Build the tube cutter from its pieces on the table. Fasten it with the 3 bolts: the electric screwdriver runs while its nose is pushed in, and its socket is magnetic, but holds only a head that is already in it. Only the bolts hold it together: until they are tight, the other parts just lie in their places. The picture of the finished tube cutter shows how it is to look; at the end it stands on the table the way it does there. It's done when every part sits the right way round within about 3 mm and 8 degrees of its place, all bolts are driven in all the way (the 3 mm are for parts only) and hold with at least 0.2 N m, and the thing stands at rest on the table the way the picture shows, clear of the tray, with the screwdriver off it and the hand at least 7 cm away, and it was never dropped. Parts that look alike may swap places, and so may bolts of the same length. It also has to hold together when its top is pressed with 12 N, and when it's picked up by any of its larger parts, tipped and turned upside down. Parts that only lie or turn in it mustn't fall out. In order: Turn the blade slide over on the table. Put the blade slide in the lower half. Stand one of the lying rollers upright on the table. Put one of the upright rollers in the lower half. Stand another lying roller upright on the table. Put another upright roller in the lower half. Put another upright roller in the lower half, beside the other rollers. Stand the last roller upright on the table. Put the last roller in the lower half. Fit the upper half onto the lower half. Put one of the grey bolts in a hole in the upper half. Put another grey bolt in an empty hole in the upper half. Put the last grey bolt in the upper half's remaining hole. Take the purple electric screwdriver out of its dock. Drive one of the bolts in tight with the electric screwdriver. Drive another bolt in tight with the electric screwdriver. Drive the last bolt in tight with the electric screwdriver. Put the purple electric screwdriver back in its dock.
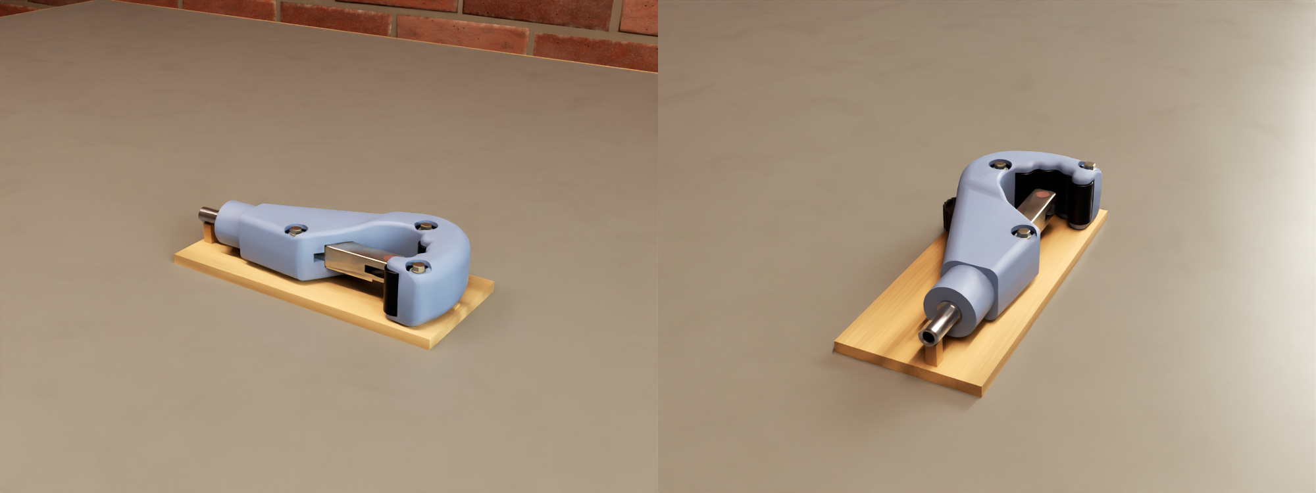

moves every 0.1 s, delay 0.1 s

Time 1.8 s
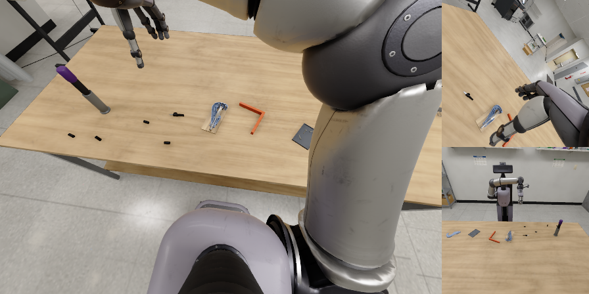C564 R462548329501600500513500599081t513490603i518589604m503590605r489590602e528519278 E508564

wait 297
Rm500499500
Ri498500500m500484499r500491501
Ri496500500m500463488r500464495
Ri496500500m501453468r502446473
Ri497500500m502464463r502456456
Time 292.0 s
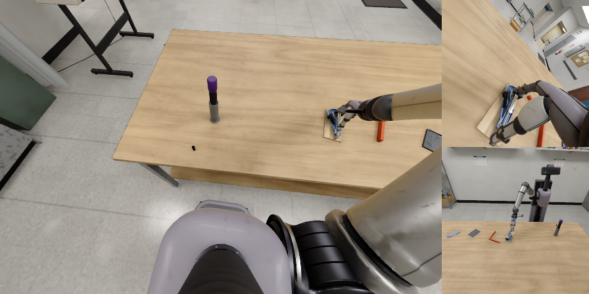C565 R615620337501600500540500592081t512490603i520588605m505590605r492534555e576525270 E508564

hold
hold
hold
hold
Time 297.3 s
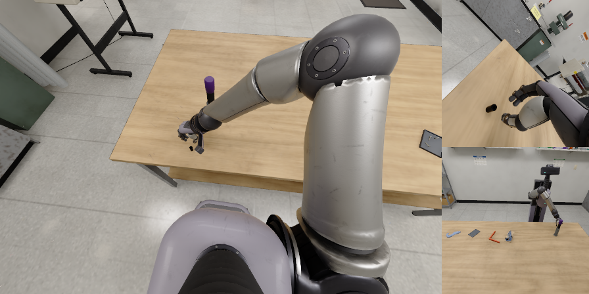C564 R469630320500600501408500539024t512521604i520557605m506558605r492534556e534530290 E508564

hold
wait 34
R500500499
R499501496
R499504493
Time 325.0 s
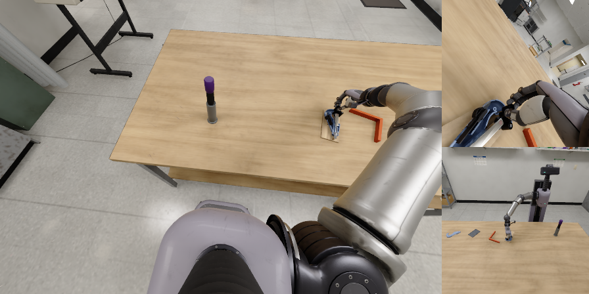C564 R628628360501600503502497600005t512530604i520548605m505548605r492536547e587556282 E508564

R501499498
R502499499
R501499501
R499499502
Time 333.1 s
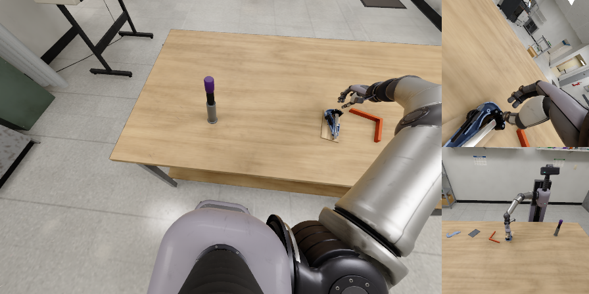C564 R628619360501600504502496600017t513524605i520553605m505554605r492534555e586550281 E508564

R499473500
R499483500
hold
hold
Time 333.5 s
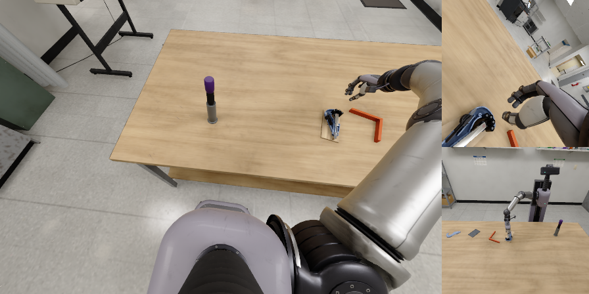C564 R628610360501600503502497600017t513524605i520553605m505554605r492534555e585546280 E508564

hold
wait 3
B500498501
B499493503
B497485506
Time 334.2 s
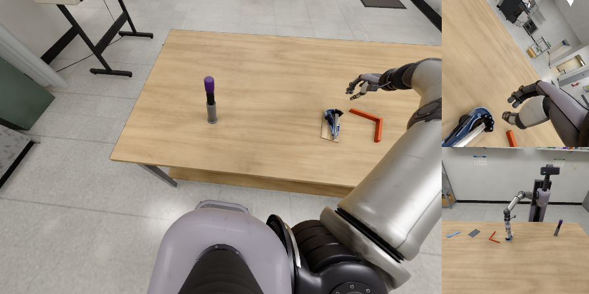C564 R629610360501600503502497600017t513524605i520553605m505554605r492534555e586547280 E508564

B495477509
B494469512
B493462515
B492455518
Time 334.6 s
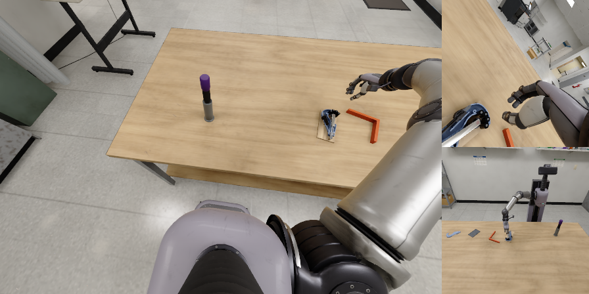C564 R629610360501600503502497600017t513524605i520553605m505554605r492534555e588547280 E508564

B491449520
B490444522
B489439524
B489435526
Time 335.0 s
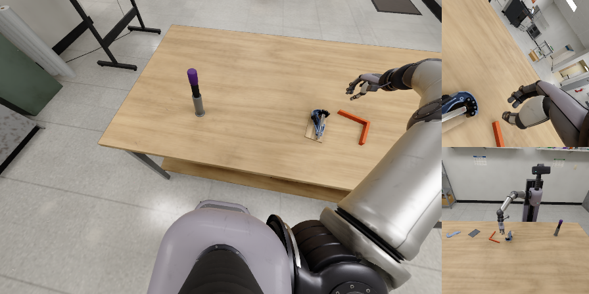C564 R629610360501600503502497600017t513524605i520553605m505554605r492534555e588547280 E508564

B488432527
B488429528
B488427529
B488427530
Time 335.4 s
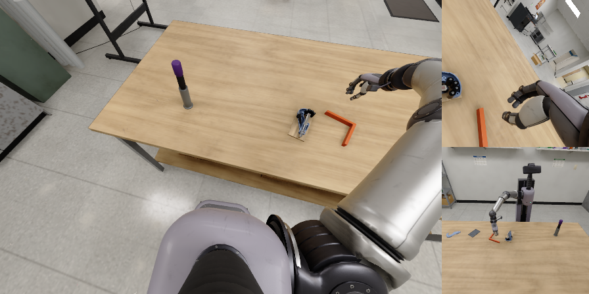C564 R629610360501600503502497600017t513524605i520553605m505554605r492534555e589547280 E508564

R499499500 B487427529
B487428529
B488430528
B489433527
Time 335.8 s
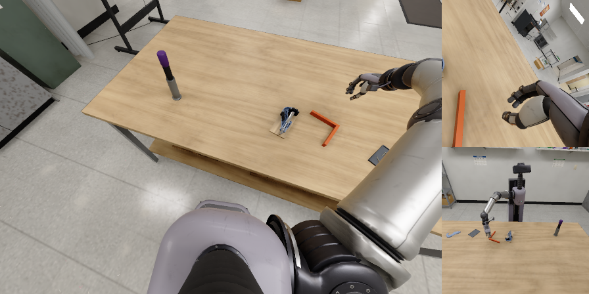C564 R628610360501600503502497600017t513524605i520553605m505554605r492534555e585546280 E508564

B489436525
B489440524
B490445522
B491450520
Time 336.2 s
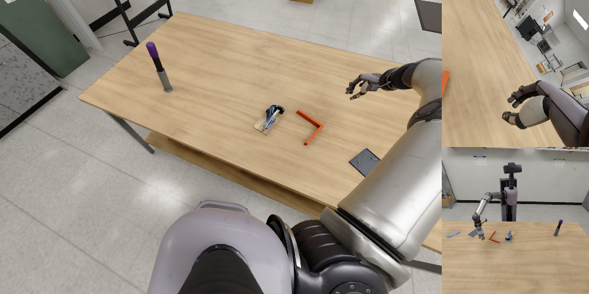C564 R628610360501600503502497600017t513524605i520553605m505554605r492534555e585546280 E508564

B492457517
B493464514
B495471512
B496478509
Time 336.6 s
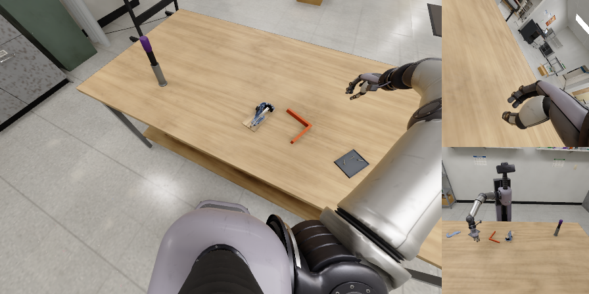C564 R628610360501600503502497600017t513524605i520553605m505554605r492534555e585546280 E508564

B498486506
hold
hold
hold
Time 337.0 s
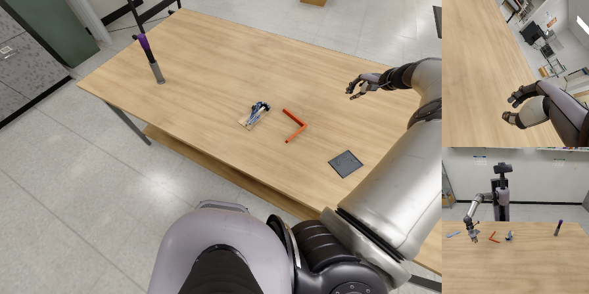C564 R628610360501600503502497600017t513524605i520553605m505554605r492534555e585546280 E508564

hold
hold
hold
hold
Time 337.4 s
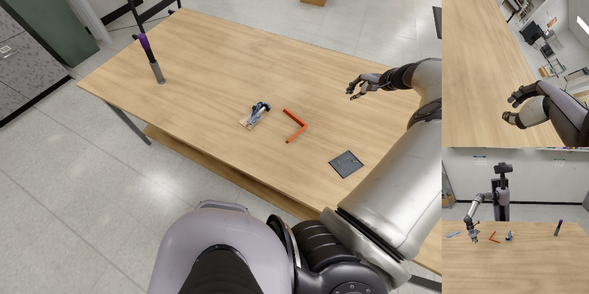C564 R628610360501600503502497600017t513524605i520553605m505554605r492534555e585546280 E508564

hold
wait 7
E493500
E470500
E438500
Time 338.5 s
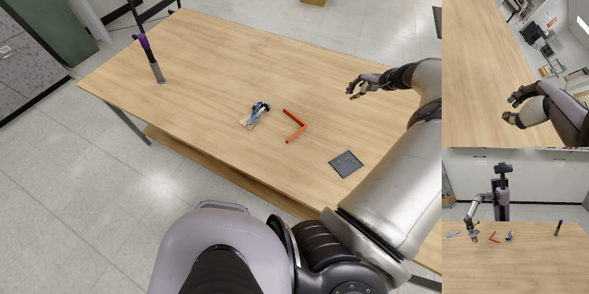C564 R627610362501600503500497600017t513524605i520553605m505554605r492534555e585546281 E507564

E409500
E395500
E403500
E431500
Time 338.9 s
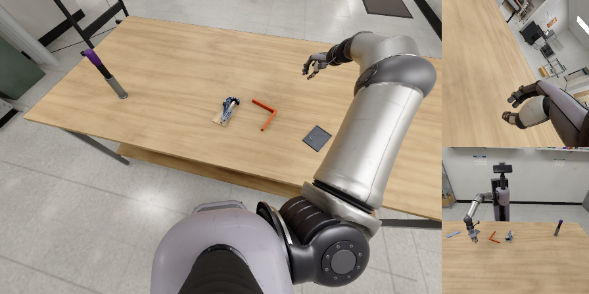C565 R574610398499600503465497594017t513524605i520553605m505554605r492534555e562546308 E487564

hold
hold
hold
hold
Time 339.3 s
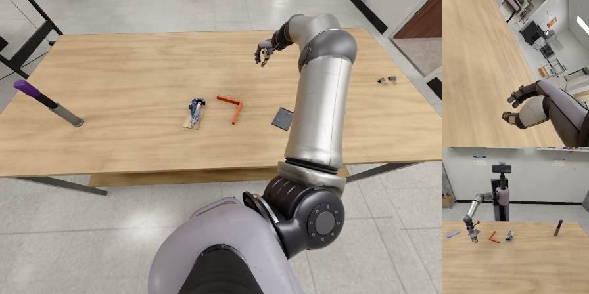C565 R542610409499600503449497586017t513524605i520553605m505554605r492534555e548546318 E476564

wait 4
R499499500501501501500
R497499502502503503500
R494498506503507507500
R491497509505512511500
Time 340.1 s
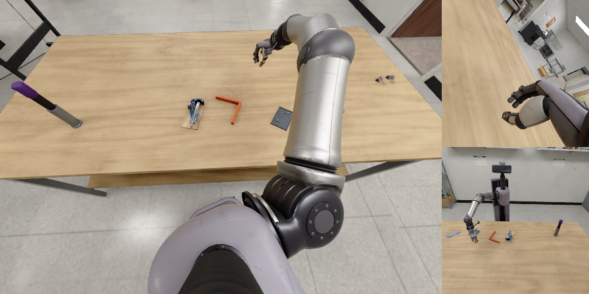C565 R541610410495600505452493587017t513524605i520553605m505554605r492534555e548547318 E476564

R489496513506516514500
R488494516508521518500
R488493518508526522500
R490492519508531526500
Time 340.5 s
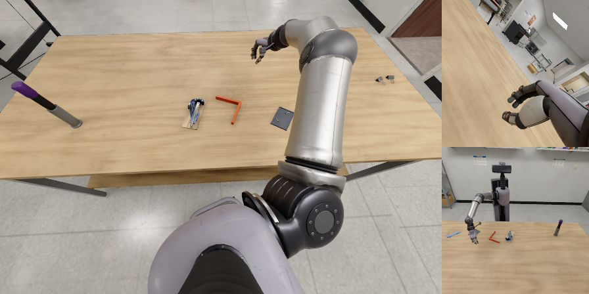C565 R537609416478596516477478595017t513524605i520553605m505554605r492534555e550546318 E476564

R493492517506535529500
R498492515504539531500
R505493510502543533500
R517494504500548534500
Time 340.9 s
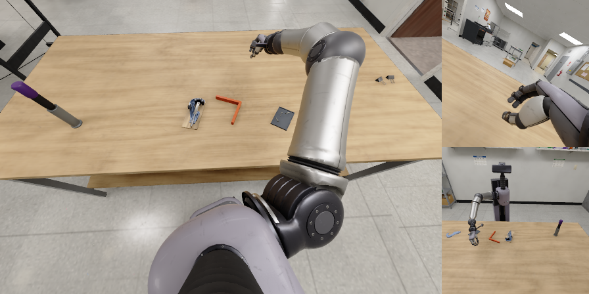C565 R534607422459584534522473594017t513524605i520553605m505554605r492534555e554547317 E476564

R536494496498555534500
R562494487498562534500e522494488
R587495475499567531500
R600499463500566524500
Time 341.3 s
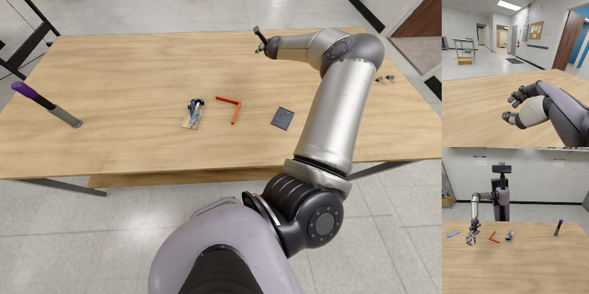C565 R549604422460567562583498556017t513524605i520553605m505554605r492534555e562545313 E476564

R597506457496558513500e533508484
R583511456488544501500e534521487
R571515456479530493500e533532489
R565514453472521492500e531534488
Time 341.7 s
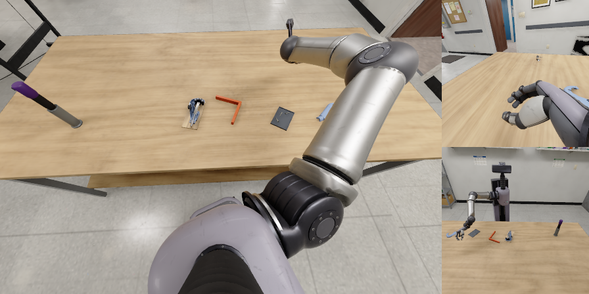C565 R584607406500571571599511490017t513524605i520553605m505554605r492534555e574551307 E476564

R563513447469517494500e528533486
R562510441468516499500e526530484
R558509437469515502500e524527482
R552507436471514505500
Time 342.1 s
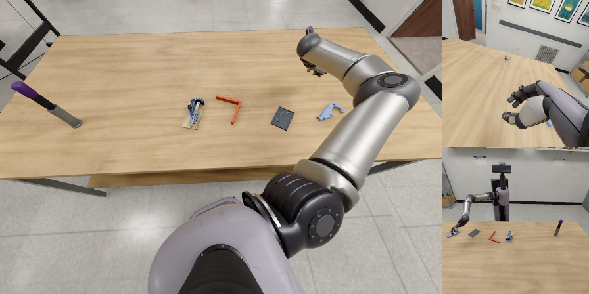C565 R604611389513589543595501470017t513524605i520553605m505554605r492534555e584561302 E476564

R544506437473512507500e518519482
R536504442477511509500
R528502449480509509500
R522500459485507508500
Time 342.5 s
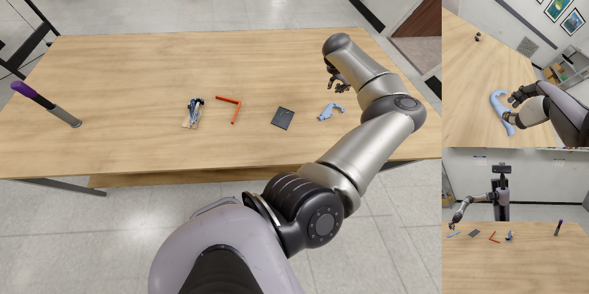C565 R619613365506599510589499455017t513524605i520553605m505554605r492534555e590566295 E476564

R515499470489505506500
R508499481493503504500
R503499491
hold
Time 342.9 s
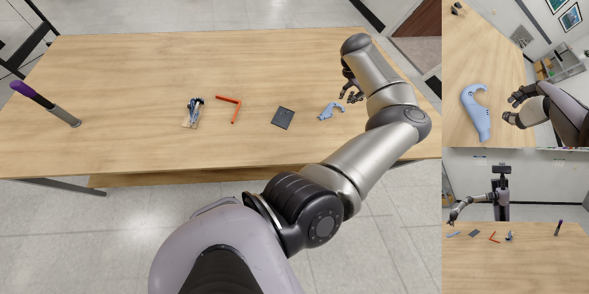C564 R623613357500600499587499451017t513524605i520553605m505554605r492534555e591568293 E476564

hold
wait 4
R499500499
R499503499
R499507499t500495500i499506500m500505500
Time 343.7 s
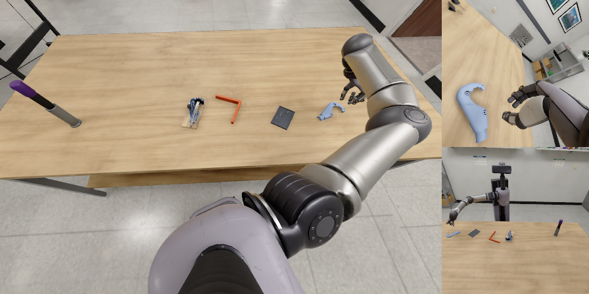C565 R623613356500600499587499451017t513524605i520553605m505554605r492534555e591568293 E476564

R500516499t500487500i499514500m500513500
R500524500
R500529500t500491500
R499530500
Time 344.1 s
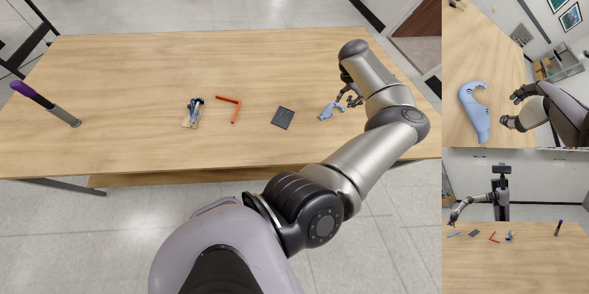C565 R623620356500600499587499451040t513514605i520566605m505566605r492534555e591568294 E476564

R499526500
R499522499
R499514499
R499508499
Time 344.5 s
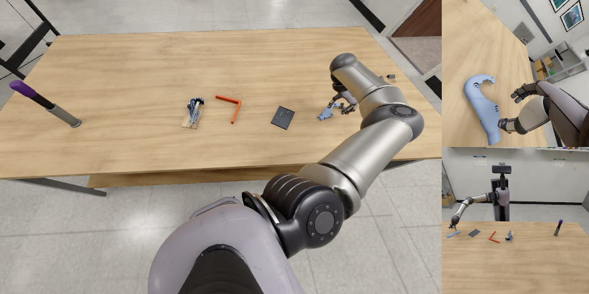C565 R623629356500600499587499451044t513511605i520567605m505567605r492534555e590569295 E476564

R499503499
hold
hold
hold
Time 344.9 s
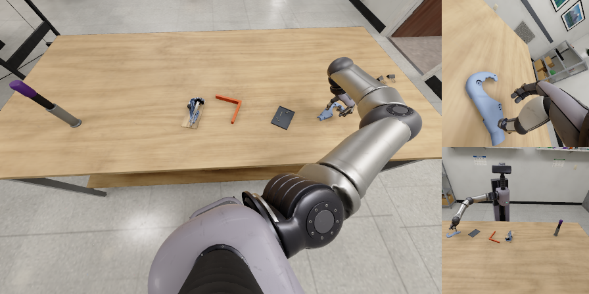C565 R623631356500600499587499451044t513511605i520567605m505567605r492534555e590569295 E476564

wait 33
R499499500
R499501502
R500502504
R500502505
R501502505
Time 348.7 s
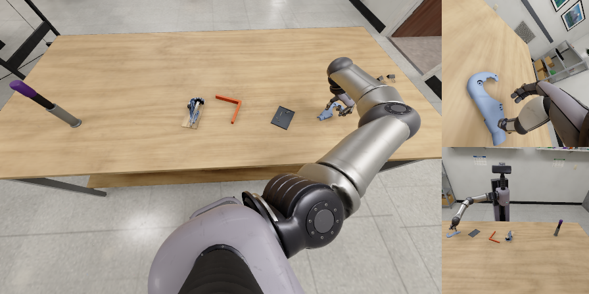C565 R624631358500600499587499451044t513511605i520567605m505567605r492534555e588568297 E476564

R501502505
R501502506500499500500
R500502506
R500502505
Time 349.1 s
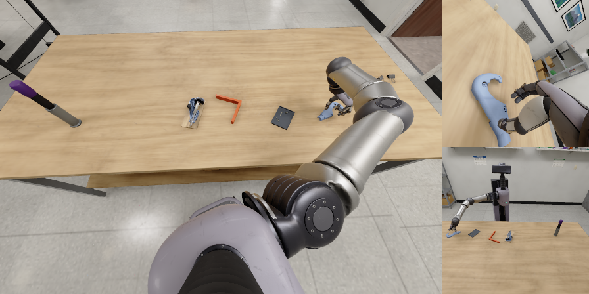C565 R624632359500600499588499452044t513511605i520567605m505567605r492534555e586568300 E476564

R500502505
R500503505
R499502506
R499503505
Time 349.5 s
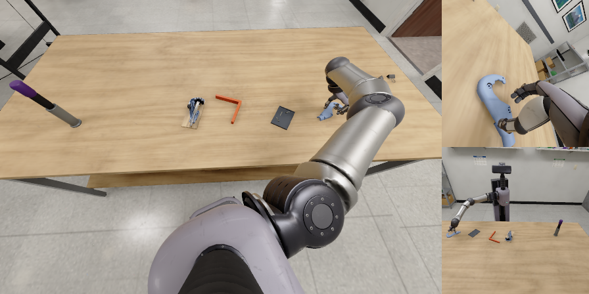C565 R624634362500600498588499452044t513511605i520567605m505567605r492534555e583568303 E476564

R499503505500499499500
R500503504
R500503504
R500504502
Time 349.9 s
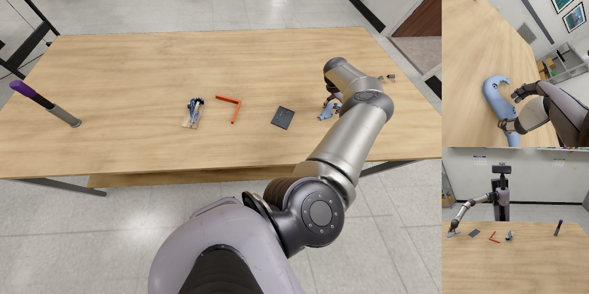C565 R624635364501600498588498453044t513511605i520567605m505567605r492534555e580569306 E476564

R500505501
R499506500
R499506499
R499505499
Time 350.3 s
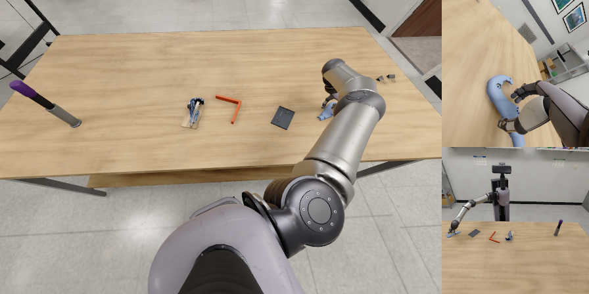C565 R625637364501600498588498453044t513511605i520567605m505567605r492534555e579571307 E476564

R500504499
R500502499
R500502499
hold
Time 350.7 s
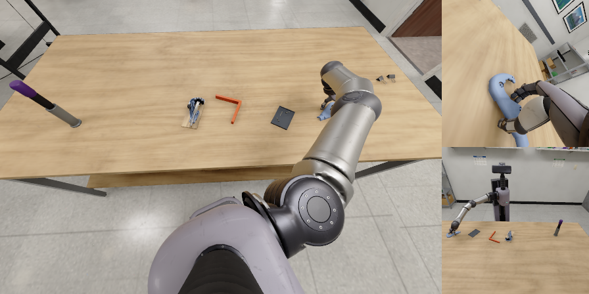C565 R625639364501600498588498453044t513511605i520567605m505567605r492534555e578572308 E476564

R499502499
R499499499
hold
hold
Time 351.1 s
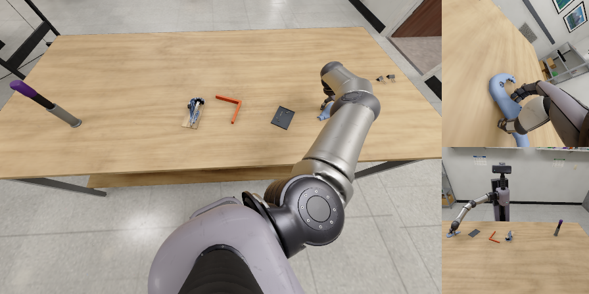C565 R625639364501600499588499453044t513511605i520567605m505567605r492534555e579572308 E476564

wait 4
R499500499
R499501499
Rt500500499
Rt500504499i500498500m500498500
Rt500506500i500495500m500495500
R499500499500500500500t500505500
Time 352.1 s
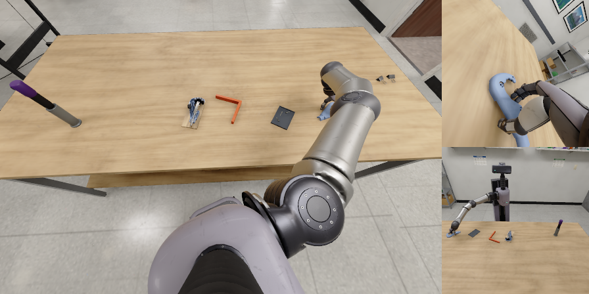C564 R625639364501600499588499453043t513511604i519567605m505566605r492534555e579572308 E476564

Ri500495500m500495500
Rt500505500i500496500m501500500
Ri500496500m500501500
Rt500505500i500496500
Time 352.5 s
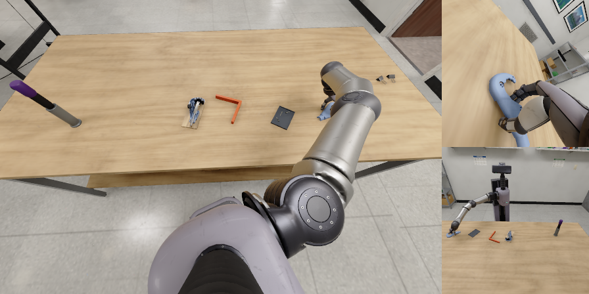C564 R625639364501600499588499453036t513514604i519560605m505564606r492534555e579572308 E476564

Ri500496500
Rt500505500i500501500
Rt500505500
Rt500505500
Rt500506500
hold
Rt500504499i500498500m500498499
Rt501512497i500494499m500494498r500500498
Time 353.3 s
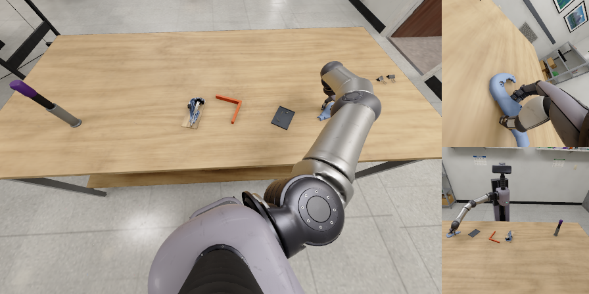C565 R625639364501600499588499453030t513519604i520559605m505564605r492534553e579572308 E476564

Rt501519495i499491498m500490497
Rt501520495i499490498m500490498r500500497
Rm500490498
Rt501520495i499491498r500500498
Rr500500498
Rr500500498
Rr500500498
Rr500500498
Rr500501498
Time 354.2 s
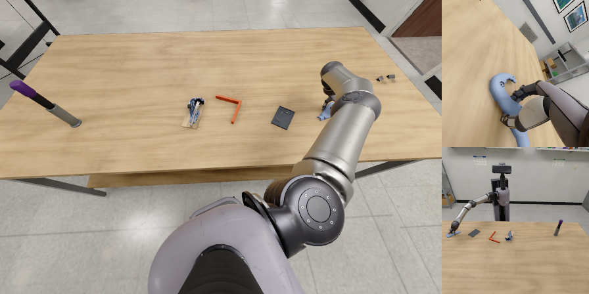C565 R625639364501600499588499453029t513519604i520558605m506563605r492535548e579572308 E476564

Rr500501498
hold
Rr500501499
hold
Rr500501499
hold
hold
hold
hold
hold
hold
hold
Rt502520495
hold
hold
hold
hold
hold
hold
hold
hold
hold
hold
hold
Rm499490497
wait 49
Rt501519494
hold
hold
hold
hold
hold
hold
hold
hold
hold
hold
hold
hold
hold
Rt501519495
hold
hold
hold
hold
hold
hold
hold
hold
hold
hold
hold
hold
hold
hold
R499499498
R500498498
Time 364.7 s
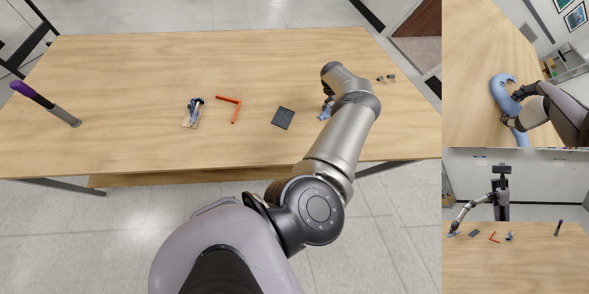C565 R625639364501600499588499453029t513519604i520558605m505563605r492536547e579572308 E476564

R500495498
R500491498
R500488498
R499486499
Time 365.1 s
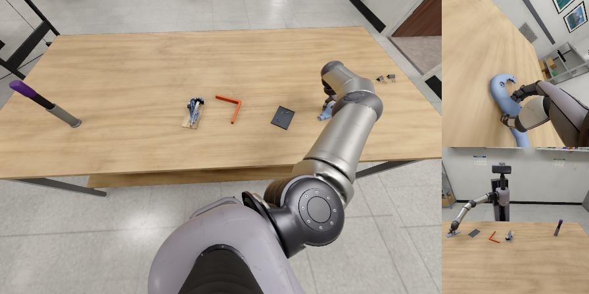C565 R625637364501600499588499453029t513520604i520558605m505563605r492536547e579571307 E476564

R498485499
R496485499500499500500
R491487499
R486490499500498500500
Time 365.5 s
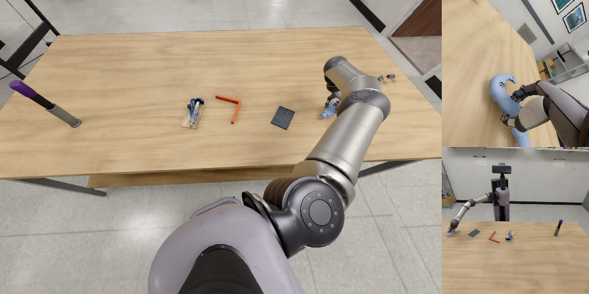C565 R624633364501600499588499453029t513520604i520558605m505563605r492536547e581568305 E476564

R480493499500497500500
R476496499500496500500
R472497499501495499500
R470497499501495499500
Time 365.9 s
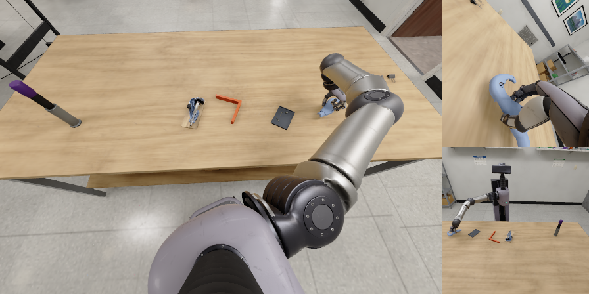C565 R616632364501600499590499457029t513520604i520558605m505563605r492536547e584566302 E476564

R469496499501495500500i500491498
R469496499500495500500
R469497498500495500500
R468498498500495500500t501513496i499493498m500493498
